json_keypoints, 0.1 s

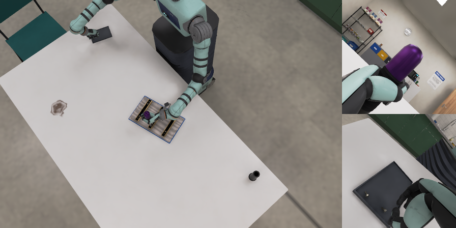R 491 -400 29, 12 -3 -99, -94 31 -12, 1, tips 15 29 91, 15 49 92, 5 36 63. L 617 329 181, 46 -88 11, -88 -47 -8, 0, tips 30 -53 87, 16 -28 65, 5 -26 63. Base. Camera 829 980 1909, -19 -29 -94, -76 64 -5
{"right": {"points": [477.3, -395.8, 148.0, 501.1, -403.0, 30.2, 481.2, -396.4, 27.6], "thumb": [14.9, 29.0, 90.9], "index": [15.2, 49.3, 91.6], "middle": [4.8, 36.2, 62.6]}, "left": {"points": [562.3, 434.7, 168.1, 608.6, 324.3, 180.3, 626.2, 333.6, 181.9], "thumb": [30.4, -52.7, 86.9], "index": [16.1, -28.3, 65.3], "middle": [4.7, -25.8, 63.1]}, "base": [0.0, 0.0, 0.000]}

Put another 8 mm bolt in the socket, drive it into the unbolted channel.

{"right": {"points": [478.0, -395.4, 147.8, 501.7, -402.7, 29.9, 481.7, -396.0, 27.4], "thumb": [15.4, 28.6, 90.3], "index": [15.1, 49.3, 91.6], "middle": [4.7, 36.3, 62.8]}, "left": {"points": [562.5, 435.0, 161.9, 608.7, 324.7, 176.0, 626.3, 334.1, 177.5], "thumb": [27.7, -63.9, 79.5], "index": [16.6, -36.3, 41.4], "middle": [4.4, -39.7, 47.1]}, "base": [0.0, -0.1, 0.000]}
